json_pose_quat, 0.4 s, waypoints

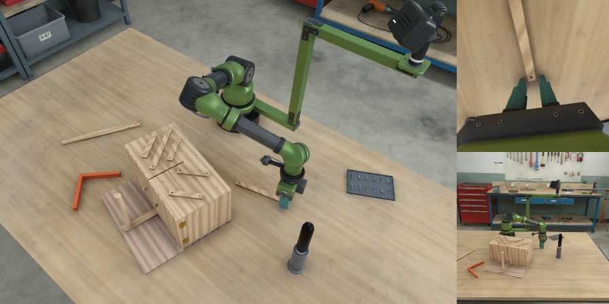R 207 355 774, 0 0 -100, -97 -22 0, 28. Camera 813 622 1745, -50 -41 -76, -63 77 0
{"arm": {"position": [0.207, 0.355, 0.774], "rotation": [0.000, -0.782, 0.623, -0.002], "gripper": 0.028}}

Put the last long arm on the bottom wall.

{"arm": {"position": [0.210, 0.337, 0.796]}}
